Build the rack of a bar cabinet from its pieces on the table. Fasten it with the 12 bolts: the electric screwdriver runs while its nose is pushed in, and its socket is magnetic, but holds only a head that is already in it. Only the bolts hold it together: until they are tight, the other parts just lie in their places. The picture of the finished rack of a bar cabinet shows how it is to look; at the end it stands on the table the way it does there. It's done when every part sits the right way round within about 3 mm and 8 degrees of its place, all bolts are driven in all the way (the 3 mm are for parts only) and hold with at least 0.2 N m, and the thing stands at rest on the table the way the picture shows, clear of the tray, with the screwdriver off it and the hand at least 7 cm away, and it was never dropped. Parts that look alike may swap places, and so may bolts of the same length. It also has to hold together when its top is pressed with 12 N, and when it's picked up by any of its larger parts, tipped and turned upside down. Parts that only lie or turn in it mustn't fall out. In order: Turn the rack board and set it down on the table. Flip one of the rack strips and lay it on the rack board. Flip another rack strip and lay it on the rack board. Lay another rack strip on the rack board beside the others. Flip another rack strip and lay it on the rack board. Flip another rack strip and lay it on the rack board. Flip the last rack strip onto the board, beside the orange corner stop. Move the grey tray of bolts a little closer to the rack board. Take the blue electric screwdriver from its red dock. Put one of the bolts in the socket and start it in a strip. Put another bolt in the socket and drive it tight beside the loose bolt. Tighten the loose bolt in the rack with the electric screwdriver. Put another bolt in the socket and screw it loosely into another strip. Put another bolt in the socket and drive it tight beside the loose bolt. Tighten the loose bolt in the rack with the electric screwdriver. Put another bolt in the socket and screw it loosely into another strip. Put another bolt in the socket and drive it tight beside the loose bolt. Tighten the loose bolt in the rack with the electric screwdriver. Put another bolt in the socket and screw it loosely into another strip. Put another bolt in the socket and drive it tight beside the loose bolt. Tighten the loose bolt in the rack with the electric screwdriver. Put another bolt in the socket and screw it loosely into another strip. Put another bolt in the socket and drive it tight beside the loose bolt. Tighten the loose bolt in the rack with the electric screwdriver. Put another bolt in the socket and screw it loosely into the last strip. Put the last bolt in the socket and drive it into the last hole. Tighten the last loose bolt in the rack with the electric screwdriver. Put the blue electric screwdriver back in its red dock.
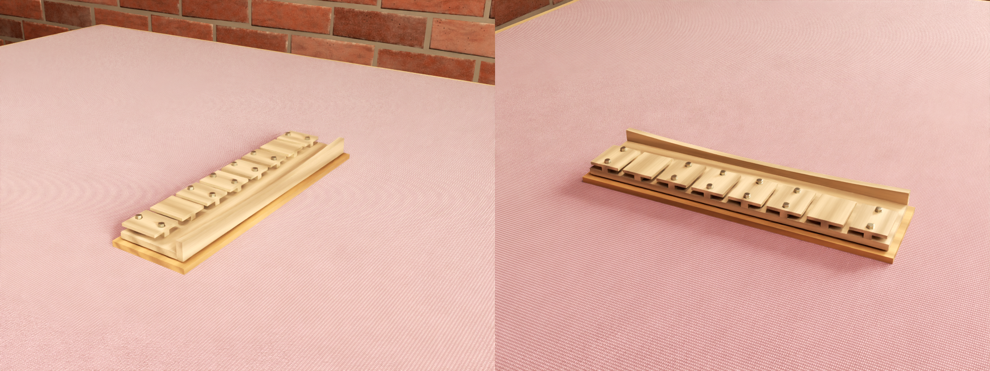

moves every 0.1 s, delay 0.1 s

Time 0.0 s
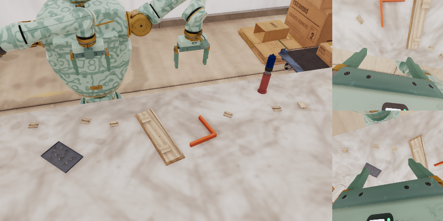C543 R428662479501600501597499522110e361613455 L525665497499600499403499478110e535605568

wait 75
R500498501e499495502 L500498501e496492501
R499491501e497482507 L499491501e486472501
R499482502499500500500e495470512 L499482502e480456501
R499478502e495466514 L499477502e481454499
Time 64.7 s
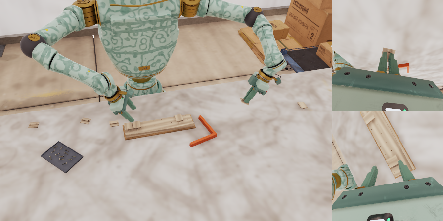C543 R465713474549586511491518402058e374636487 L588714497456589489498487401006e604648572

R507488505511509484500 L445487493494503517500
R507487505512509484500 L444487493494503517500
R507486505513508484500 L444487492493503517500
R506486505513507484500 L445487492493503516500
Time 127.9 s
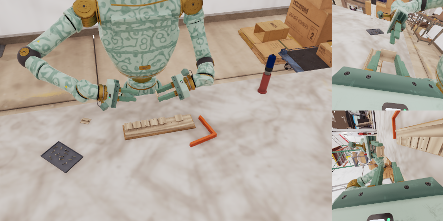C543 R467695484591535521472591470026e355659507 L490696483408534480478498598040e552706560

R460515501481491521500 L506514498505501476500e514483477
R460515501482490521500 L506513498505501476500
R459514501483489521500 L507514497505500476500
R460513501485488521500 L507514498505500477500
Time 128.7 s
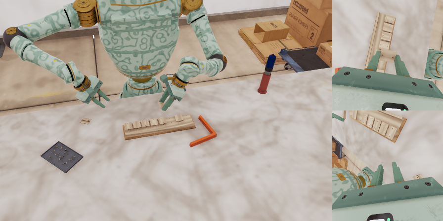C543 R434707485551585511449541424026e345643514 L495708481450586489478499597040e561689538

R456512500490485523500 L508510499505501476500
R457512500491484524500 L509510500506500476500
R461513500493486521500 L508513499505500480500
R469515501496490515500 L506521496502500488500e487501495
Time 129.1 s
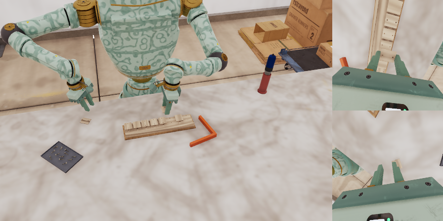C543 R412714484515599503461508408026e343640516 L500714480488599499478498598040e558679526

R477517502498494509500 L504525496501500495500
R488516501499497505500 L502520499
R496512500 L500512500
hold
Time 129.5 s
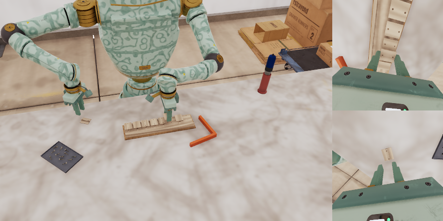C543 R402721484500600499471499404026e343641517 L502723479500600502478498597040e554681526

L500501501
hold
hold
hold
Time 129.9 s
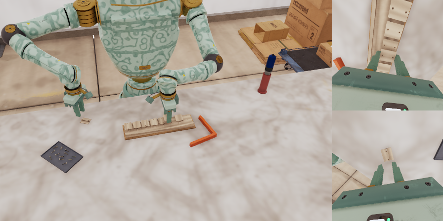C543 R402722484499600499471499404026e343641517 L502725479499600501478498597040e554682527

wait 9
R500500500
R506503498500499500500 L504501501
R515507494500497500500 L508503502
R514515494500496500500 L509506502
R506523497 L507508502
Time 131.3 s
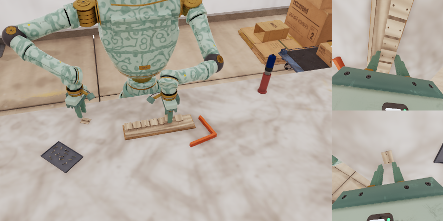C543 R405724483499600499473499404026e345642513 L503725479499600501478499597040e555682528

R500519500 L504507502
R499510501 L501505501
R500503500
L500501501
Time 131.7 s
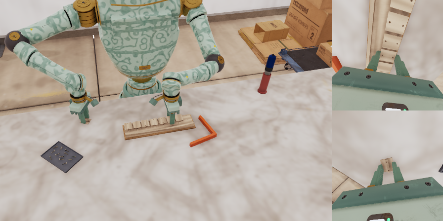C543 R406731482499600499474499403026e348645510 L505728480499600501478498597040e556684529

hold
hold
hold
R500499501500500500474 L500501501500500500516
hold
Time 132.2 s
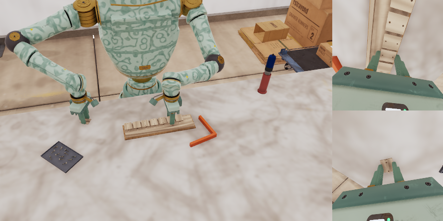C543 R406732482499600499474499403026e348645510 L505728480499600501478499597040e556684530

hold
R500500500
hold
hold
hold
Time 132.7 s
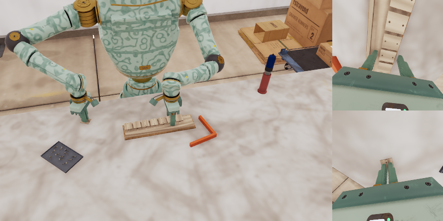C543 R406732482499600499474499403007e348645510 L505729480499600501478499597056e556684530

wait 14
L500499500
R500497500 L500496500
R500492500 L500492501
R500485500 L501486501
R501481500500501499500 L501482500500501501505e503493496
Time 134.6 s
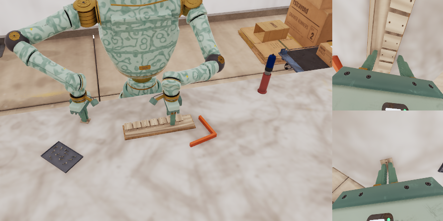C543 R406731482499600499474499403007e347645511 L505728480499600501478499597056e556683529

R509485500501504496500 L500485500499501505500
R518490502503507491500 L498490502498500510497
R530489502505510485500 L497491503497499516500
R537486503507513481500 L496488503495500521500
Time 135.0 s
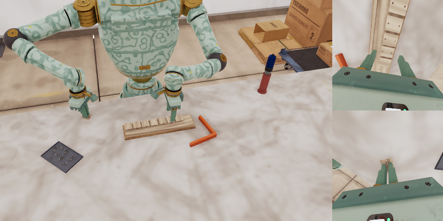C543 R410724482506600501469502405007e346643512 L505721480492600499478499598061e559683530

R541484503508515479500 L497487504494500523507
R541484503509515479500e501502498 L497486504495500523500e509518529
R542483503511514479500 L496485504495500523500
R542483503512514479500 L496484504495500524500
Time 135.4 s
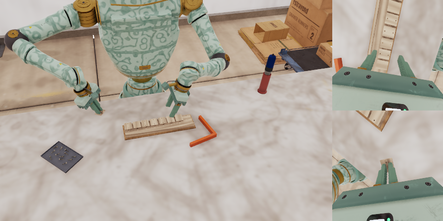C543 R427718483535594508454524415007e347644511 L503715481460591492479499598058e564689541

R540483502513513479500 L497484504494500524500
R539483501513512480500 L497484504494500523500
R539483501514512480500 L497484503495500523500e493516524
R541482501516511480500 L497483503495500524500
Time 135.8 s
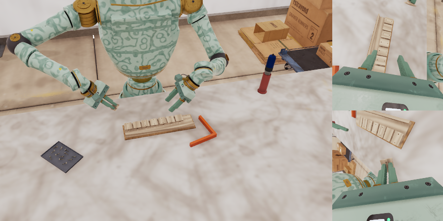C543 R445710484562577515450553431007e349648509 L502708483431571485479500598058e566696553

R540481501517510481500 L497483504495500523500
R540481500517509481500 L498482504495500523500
R540481500517508481500 L498482504495500524500
R540480500518507481500 L498482504495500524500e480514516
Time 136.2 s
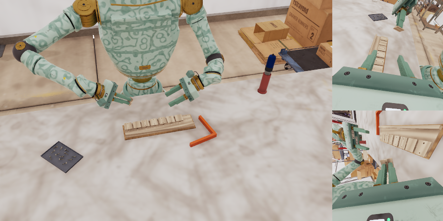C543 R460703485581556520458577452007e354656506 L501702484414547481479500598058e562702562

R539480500519506481500 L498482504495500524500
R537481501519505481500 L496481504495500523500
R532483502517504483500 L491482503496500516500
R528485502515502485500 L485484502498500509500
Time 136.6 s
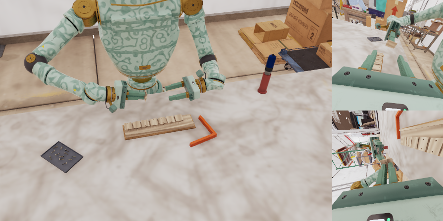C543 R479693484595522523482597482007e363668504 L500692486403508478478500598058e554707568

R519489501511501490500 L485490500499500504500
R512493500507501494500 L488497498
L492499499
hold
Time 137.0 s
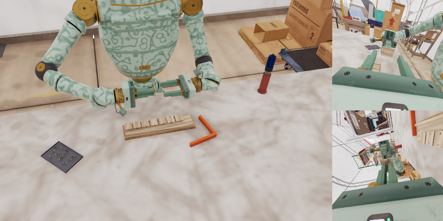C543 R488688485597502523498600499007e370677504 L494688485402499478478500598058e549708567

R500499501
hold
hold
hold
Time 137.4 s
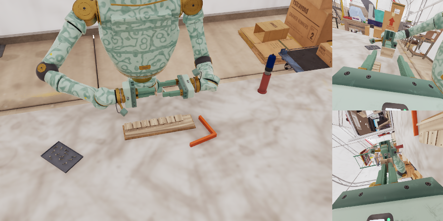C543 R489688485597502523498600500007e371678504 L493688485402499478478500598058e549708567

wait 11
L497500500
L489502498499500500500
L482503497498500500500
L486502497498500499500
L494500499
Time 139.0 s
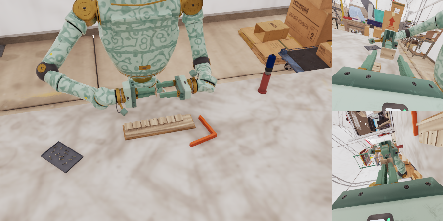C543 R489688485597502523498600500007e371678504 L490689485402499479479501598058e546709566

hold
hold
L500500500500500500460
L500500500500500500460
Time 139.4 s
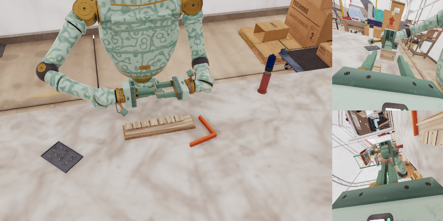C543 R489688485597502523498600500007e371678504 L488689484402500479479502598058e545709566

R500500500 L500499501500500500460
L500499501500500500490
L499499501500500501490
L499499501500500501490
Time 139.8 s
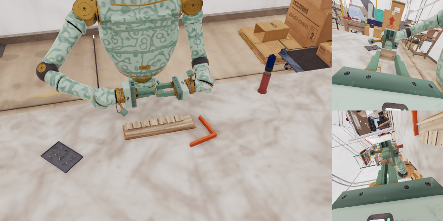C543 R489688485597502523498600500007e371678504 L488689484402500478478502598040e545709566

hold
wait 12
R500500500500500500519
hold
hold
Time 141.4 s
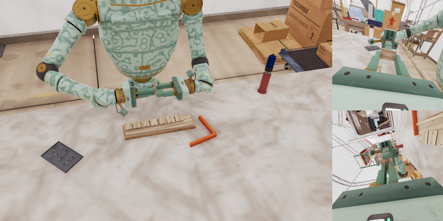C543 R489688485597502523498600500021e371678504 L487689484402499478478502598040e544709566

hold
hold
R497499500
R492499499 L501500500
R488499498 L503500500
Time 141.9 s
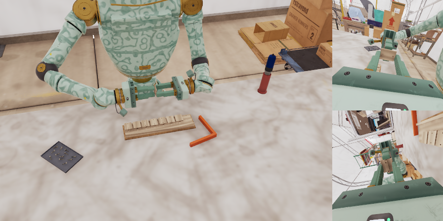C543 R488688484597502523498600500026e370678505 L487689484402499478478502598040e544709566

R485500497500500500540 L504500501500500499500
R482502494497500503540 L505503501501500495500
R481505489494500507540 L506506501502500490500e510497497
R474509483490499513540 L509510500503500484500
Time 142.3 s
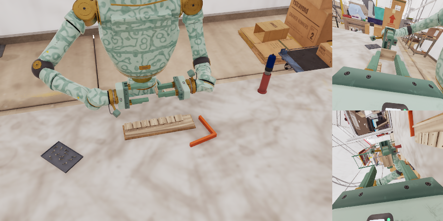C543 R481689482597505523495600497080e366675506 L489690484402504478478502598040e546709566

R466513478486498517524 L512513499505500479500
R462514475485498519500e485465493 L513515499506500477500
R461514474485497519500 L513515500506500477500
R459513474485496519500 L514515500506500477500
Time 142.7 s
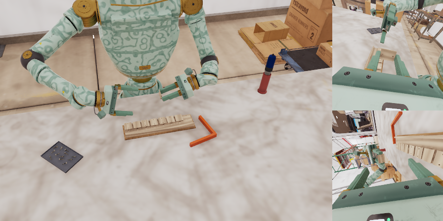C543 R468694474593530522474595480110e360663504 L494695484407531480479502598040e556705562

R458514474486495520500 L515515499506500476500
R460514475487494520500 L515513500506500476500e518481481
R461513475487493520500 L515513500505500477500
R459513475487493520500 L516513500505500477500
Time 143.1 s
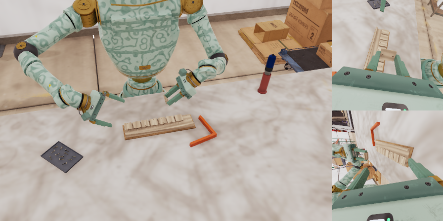C543 R448701461576562518449575457110e357653502 L501703484427566484479500598040e566697555

R458513475488492520500 L517513500506500477500
R457512474489492521500 L518512500506500476500
R456512475489491521500 L518512500506500476500
R457512475489490521500 L517512500506500476500e501481478
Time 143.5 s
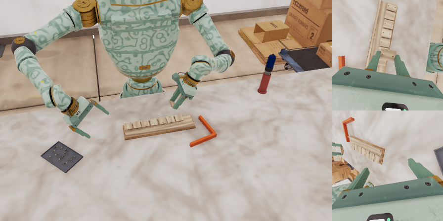C543 R429707450553584512437548439110e357646500 L509709484454589491479499598040e571688546

R458512473490490521500 L517512500505500477500
R458511473492490521500 L517512500505500477500
R459510473492490521500 L517512500505500477500
R462509476493490520500 L515517500504499484500
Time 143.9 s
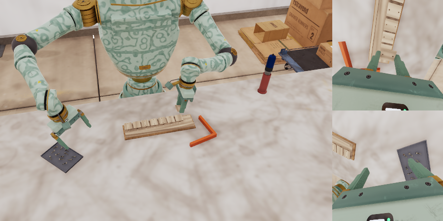C543 R410712438524597505437520425110e361642496 L516715484487599498479499598040e571679536

R466508479495491518500 L512524500502499492500
R476506484496494513500 L508523500501500497500
R486504491498496508500 L503515500e496512506
R494503496499497504500 L500507501
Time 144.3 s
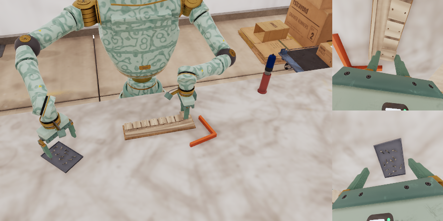C543 R396715430501600500443501418110e366640493 L521724483500600502478498597040e569679535

hold
R500499500
hold
hold
hold
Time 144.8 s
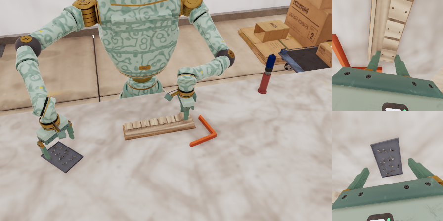C543 R395716429499600499444499417110e367640492 L521725483499600501478499598040e569681535

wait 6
L503501501
L507502502
L509504502
L507505502
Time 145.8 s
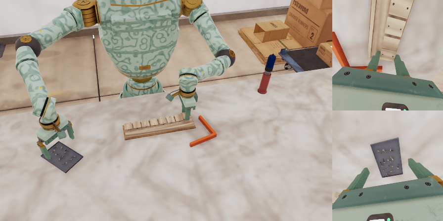C543 R395716429499600499444499417110e367640492 L522725484499600501478498597040e570682536

L505506501
L502505501
L500503501
L500503501500501500500
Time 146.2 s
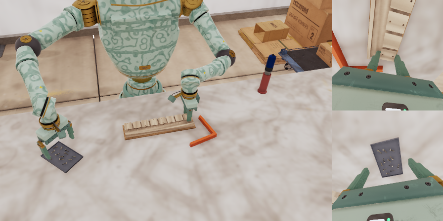C543 R395716429499600499444499417110e367640492 L525728484499600501478499598040e570683538

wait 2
L500503501500500500500
hold
L500501501
L501500502
hold
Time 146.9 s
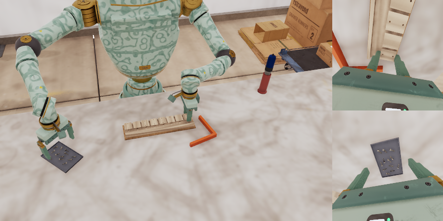C543 R395716429499600499444499417110e367640492 L525728484499600501478499598040e570683538

hold
hold
hold
hold
L500500500500500500516
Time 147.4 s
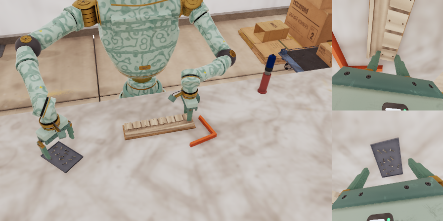C543 R396716429499600499444499417110e367640492 L525728484499600501478499598040e571683539

hold
hold
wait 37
L500498501
L500495501
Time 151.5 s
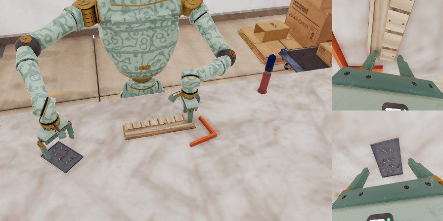C543 R396716429499600499444499417110e367640492 L525728484499600501478499598056e571683539

L500490501
L499484502
L502480503500500500516
L510481506
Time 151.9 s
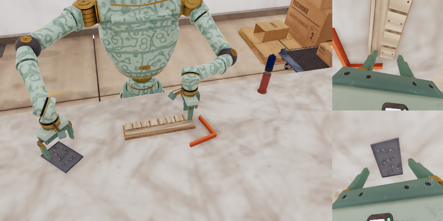C543 R396716429499600499444499417110e367640492 L525725485499600501478499598056e572680537

L520481511e518488509
L529477516
L534473519
L535472521
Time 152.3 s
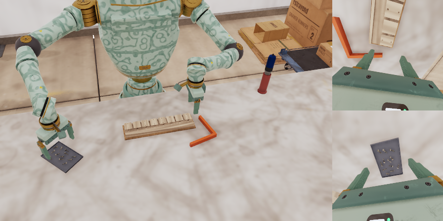C543 R396716429499600499444499417110e367640492 L532715489499600500478499598072e580674541

L535471520
L535470519e525477523
L535470519
L536469519
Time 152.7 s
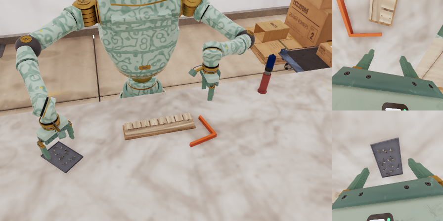C543 R396716429499600499444499417110e367640492 L548702497499600500478500598072e593664551

L539468519
L539471519
L539474519
L539477520
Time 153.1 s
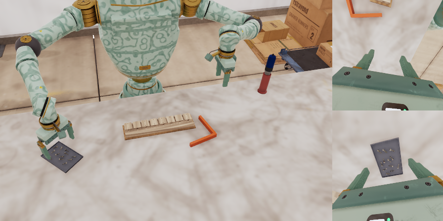C543 R396716429499600499444499417110e367640492 L564689505499600500478499598072e602652564

L541479522
L542480523
L542483523
L543487524
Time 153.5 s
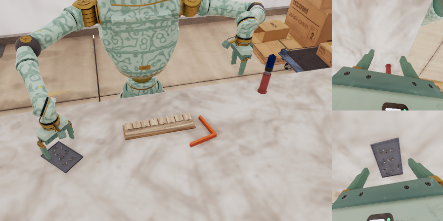C543 R396716429499600499444499417110e367640492 L581680514499600500478499598072e606643580

L543491524
L544493524
L544493524
L546492524
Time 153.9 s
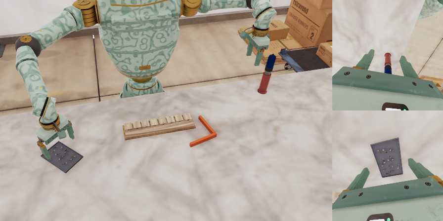C543 R396716429499600499444499417110e367640492 L600676524499600501478499598072e605632595

L544493523
L538494520
L530494516500499499500
L520496511
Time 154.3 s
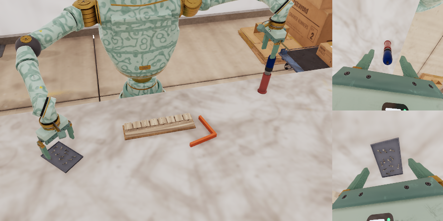C543 R396716429499600499444499417110e367640492 L619673534499600500478499598072e603625604

L512498506
L505499503
hold
hold
